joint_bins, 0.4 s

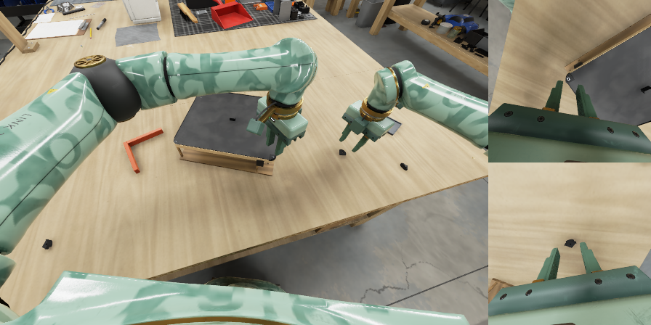R joints 83 43 -81 78 -133 101 55, 577 -291 814, 0 0 -100, -77 -63 0, 40. L joints 94 4 -87 85 119 -112 -114, 479 -44 894, 1 -1 -100, 78 62 0, 27. Torso joints 257. Base. Camera 171 6 1278, 54 5 -84, 9 -100 0

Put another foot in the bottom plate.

128 128 128 128 128 128 128 92 130 128 128 128 130 127 128 62 128 128 128 128
